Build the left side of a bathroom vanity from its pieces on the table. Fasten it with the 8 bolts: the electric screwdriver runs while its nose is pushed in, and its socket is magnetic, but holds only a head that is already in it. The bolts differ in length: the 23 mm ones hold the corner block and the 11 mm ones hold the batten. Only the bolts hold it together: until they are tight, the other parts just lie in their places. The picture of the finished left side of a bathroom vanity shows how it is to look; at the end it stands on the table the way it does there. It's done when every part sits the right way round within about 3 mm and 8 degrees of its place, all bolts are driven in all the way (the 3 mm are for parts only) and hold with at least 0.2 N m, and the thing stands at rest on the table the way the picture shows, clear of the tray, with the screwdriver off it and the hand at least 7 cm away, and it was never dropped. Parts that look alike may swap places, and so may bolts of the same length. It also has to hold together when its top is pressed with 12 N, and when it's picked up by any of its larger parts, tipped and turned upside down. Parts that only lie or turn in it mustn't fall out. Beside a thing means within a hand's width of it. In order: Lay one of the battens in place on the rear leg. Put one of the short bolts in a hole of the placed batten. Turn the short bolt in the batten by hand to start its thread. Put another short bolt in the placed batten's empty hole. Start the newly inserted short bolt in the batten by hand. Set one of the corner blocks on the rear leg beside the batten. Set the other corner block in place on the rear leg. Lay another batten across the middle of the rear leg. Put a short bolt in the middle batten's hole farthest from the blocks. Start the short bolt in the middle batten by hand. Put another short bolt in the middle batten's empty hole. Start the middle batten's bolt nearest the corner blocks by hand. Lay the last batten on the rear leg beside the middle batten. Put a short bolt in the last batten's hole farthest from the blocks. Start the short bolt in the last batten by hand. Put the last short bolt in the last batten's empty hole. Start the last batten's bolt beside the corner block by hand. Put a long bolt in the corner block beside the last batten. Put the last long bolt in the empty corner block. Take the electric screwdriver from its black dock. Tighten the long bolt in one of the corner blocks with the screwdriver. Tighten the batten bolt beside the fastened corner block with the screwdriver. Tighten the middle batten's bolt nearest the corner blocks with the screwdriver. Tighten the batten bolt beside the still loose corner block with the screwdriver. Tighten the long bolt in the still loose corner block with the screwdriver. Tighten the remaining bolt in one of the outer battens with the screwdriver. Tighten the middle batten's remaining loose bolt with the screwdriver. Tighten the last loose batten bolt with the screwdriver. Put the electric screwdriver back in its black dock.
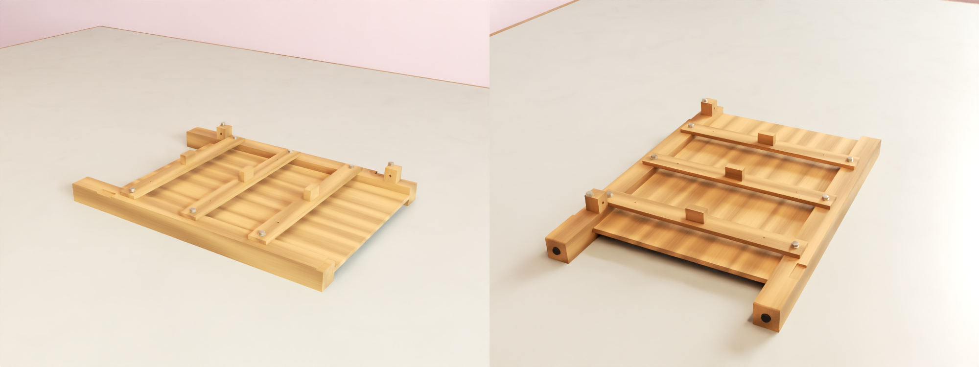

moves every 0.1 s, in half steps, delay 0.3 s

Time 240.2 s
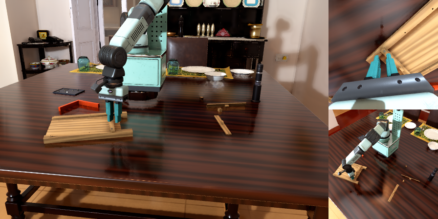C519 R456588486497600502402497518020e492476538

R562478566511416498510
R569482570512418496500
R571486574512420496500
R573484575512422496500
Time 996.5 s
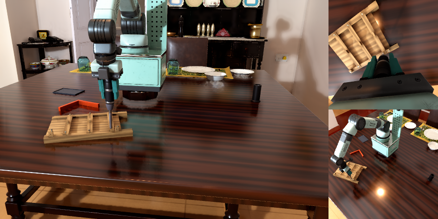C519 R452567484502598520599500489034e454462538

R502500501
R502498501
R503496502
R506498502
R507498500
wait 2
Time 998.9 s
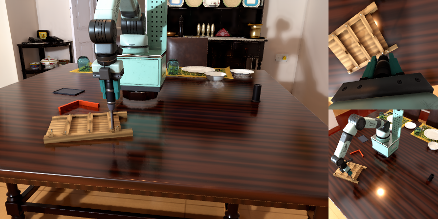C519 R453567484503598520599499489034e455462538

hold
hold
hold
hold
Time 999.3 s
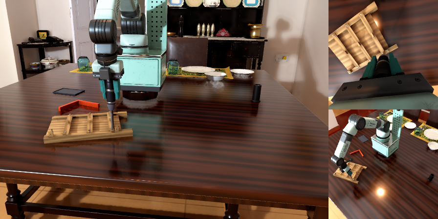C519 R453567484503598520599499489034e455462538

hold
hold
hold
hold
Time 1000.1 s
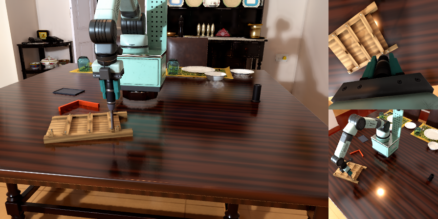C519 R453567484503598520599499489034e455462538

hold
hold
hold
hold
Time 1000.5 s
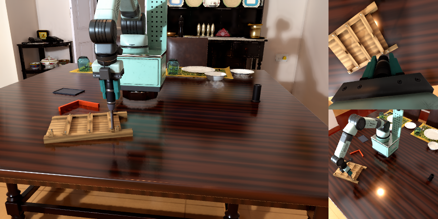C519 R453567484503598520599499489034e455462538

hold
hold
hold
hold
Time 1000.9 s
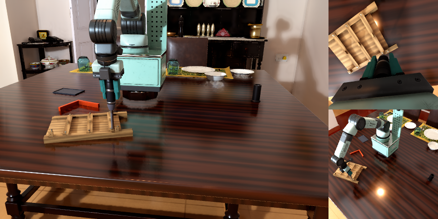C519 R453567484503598520599499489034e455462538

hold
hold
hold
hold
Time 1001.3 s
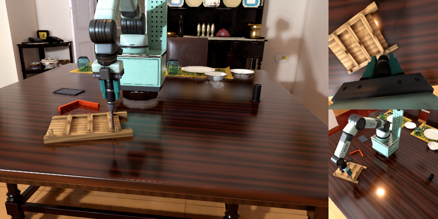C519 R453567484503598520599499489034e455462538

hold
hold
hold
hold
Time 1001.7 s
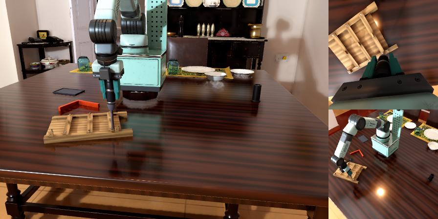C519 R453567484503598520599499489034e455462538

hold
hold
hold
hold
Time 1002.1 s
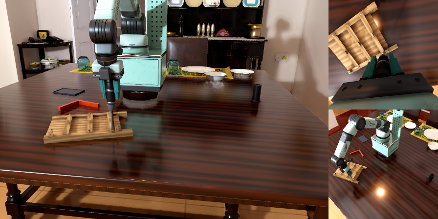C519 R453567484503598520599499489034e455462538

hold
hold
hold
hold
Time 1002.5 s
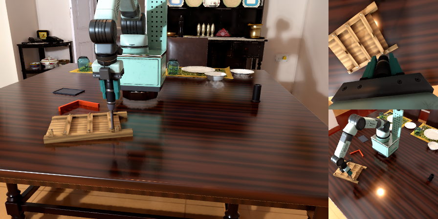C519 R453567484503598520599499489034e455462538

hold
hold
hold
hold
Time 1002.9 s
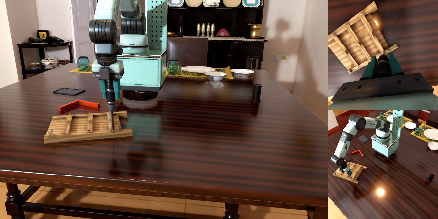C519 R453567484503598520599499489034e455462538

hold
hold
hold
hold
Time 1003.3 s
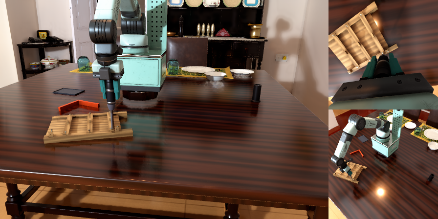C519 R453567484503598520599499489034e455462538

hold
hold
hold
hold
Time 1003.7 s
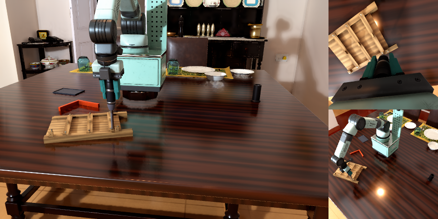C519 R453567484503598520599499489034e455462538

hold
hold
hold
hold
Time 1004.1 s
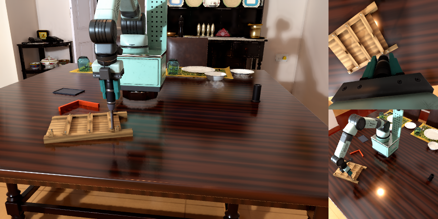C519 R453567484503598520599499489034e455462538

hold
hold
hold
hold
hold
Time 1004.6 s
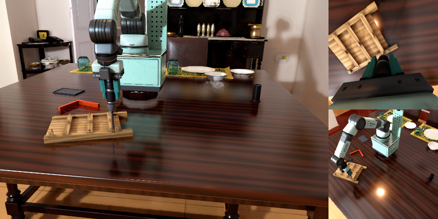C519 R453567484503598520599499489034e455462538

hold
hold
R500500500
R500498500
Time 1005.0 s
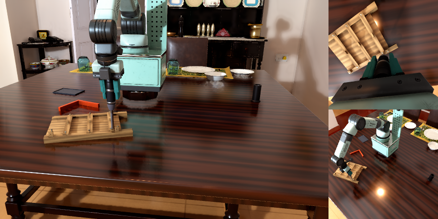C519 R453567484503598520599499489034e455462538

R498496499
R494496498
hold
hold
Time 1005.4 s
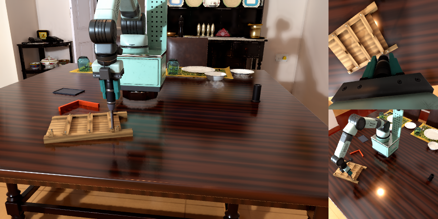C519 R453567484503598520599499489034e454462538

hold
hold
hold
hold
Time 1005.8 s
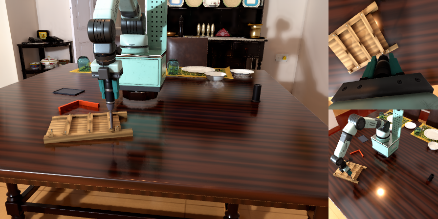C519 R452567484503598520599499489034e454462538

hold
hold
R500500500
hold
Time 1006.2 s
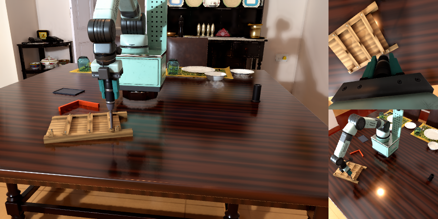C519 R452567484503598520599499489034e454462538

R500502500
hold
hold
hold
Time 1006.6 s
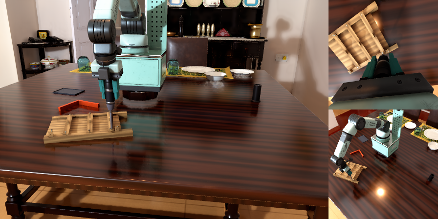C519 R452567484503598520599499489034e454462538

hold
hold
hold
hold
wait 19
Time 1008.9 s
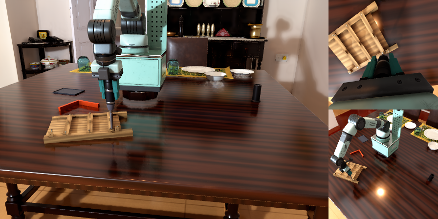C519 R452567484504598520599499489034e454462538

hold
hold
hold
hold
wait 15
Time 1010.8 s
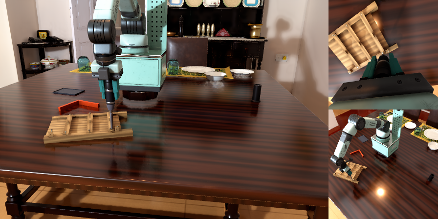C519 R452567484504598520599499489034e454462538

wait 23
R500502500
R500504500
R500506500
R500508500
hold
hold
R500506500
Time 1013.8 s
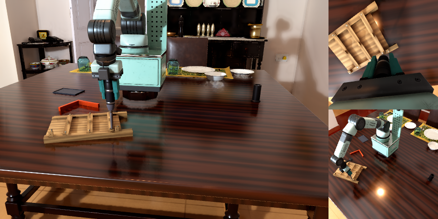C519 R452568484503598520599499489034e454463538

hold
hold
R500508500
hold
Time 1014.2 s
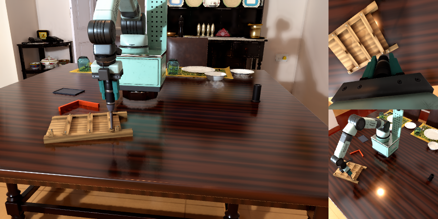C519 R452568484503598520599499489034e454463538

R499506502
hold
hold
hold
R500508500
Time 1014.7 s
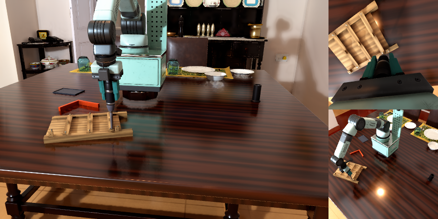C519 R452568484503598520599499489033e454463538

hold
hold
hold
hold
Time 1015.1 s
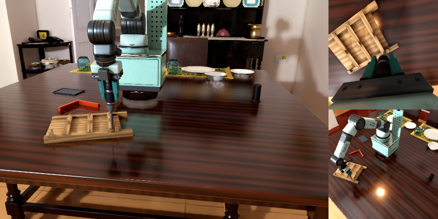C519 R452568483503598520599499489034e454463538

hold
hold
R501506503
hold
hold
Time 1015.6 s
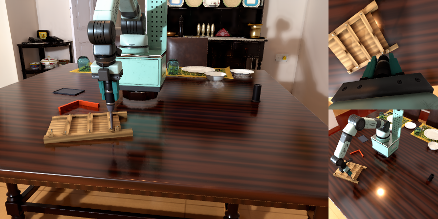C519 R452568483503598520599499489034e454463538

hold
hold
hold
hold
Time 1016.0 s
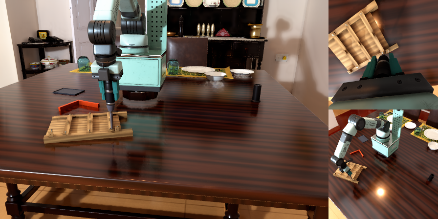C519 R452568484503598520599499489034e454463538

hold
hold
hold
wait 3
R499500502
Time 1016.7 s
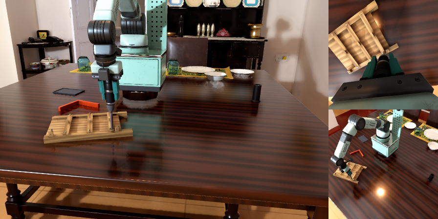C519 R452568484503598520599499489034e454463538

R499496502
hold
hold
hold
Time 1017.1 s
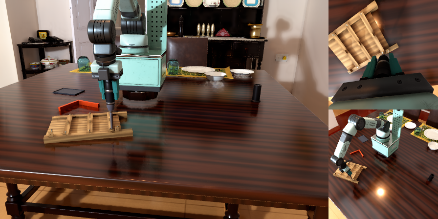C519 R452567484503598520599499489034e454462538

R500500500
hold
hold
hold
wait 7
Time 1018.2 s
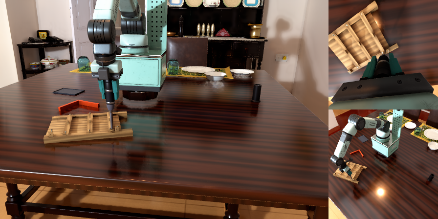C519 R452567484503598520599499489034e454462538

hold
hold
hold
hold
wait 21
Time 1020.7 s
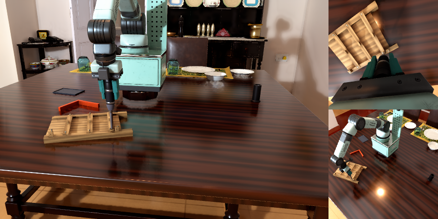C519 R452567484503598520599499489034e454462538

hold
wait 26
R500496500
hold
hold
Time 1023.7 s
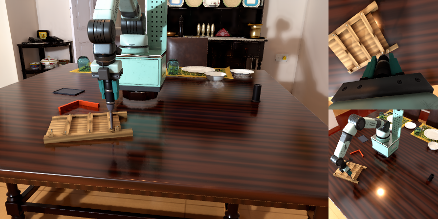C519 R452567484503598520599499489034e454462538

R498496499
hold
hold
hold
